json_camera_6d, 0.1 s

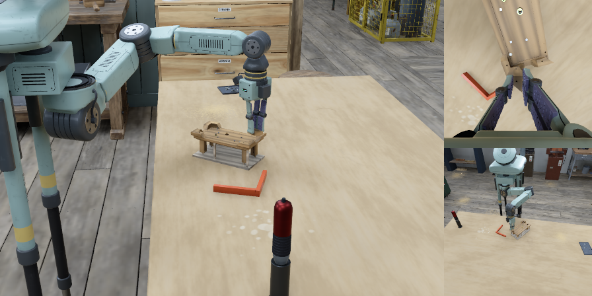R 96 -65 1674, 0 92 40, 74 -27 62, 17. Base. Camera 760, 0 -91 -41
{"arm": {"position": [0.096, -0.065, 1.674], "rotation": [-0.673, -0.298, 0.677, 0.739, -0.269, 0.617], "gripper": 0.017}, "base": [0.000, 0.000, 0.000]}

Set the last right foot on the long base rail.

{"arm": {"position": [0.107, -0.078, 1.720], "rotation": [-0.797, -0.245, 0.553, 0.605, -0.329, 0.725], "gripper": 0.000}, "base": [0.000, 0.000, 0.000]}
